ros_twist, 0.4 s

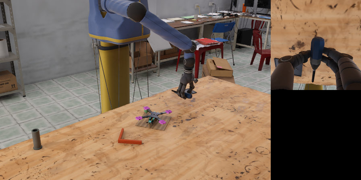R 783 -110 64, -9 7 -99, -11 -99 -6, 24, tips 0 -23 176, 15 22 177, -15 24 178. Base. Camera 1926 -1694 893, -67 64 -38, 69 72 0

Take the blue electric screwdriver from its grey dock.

twist: {linear: {x: 0.002, y: -0.018, z: -0.052}, angular: {x: -0.08, y: 0.14, z: 0.00}}
gripper: {position: 0.009}
thumb: {thumb_x: 0.000, thumb_y: 0.000, thumb_z: 0.000}
index: {index_x: 0.000, index_y: 0.000, index_z: 0.000}
middle: {middle_x: 0.000, middle_y: 0.000, middle_z: 0.000}
cmd_vel: {linear: {x: 0.000, y: 0.000}, angular: {z: 0.000}}
